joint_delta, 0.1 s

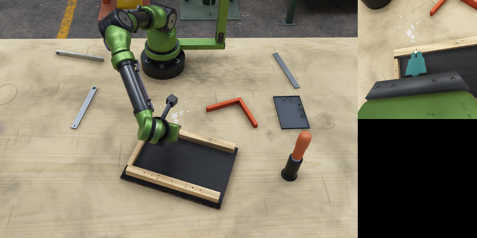R joints 28 58 48 74 -59 120 -3, 393 29 89, -61 20 -77, 32 95 -1, 2. Camera 1101 52 983, -64 1 -77, 1 100 0

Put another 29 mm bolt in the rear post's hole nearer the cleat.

R504504497495503505498498
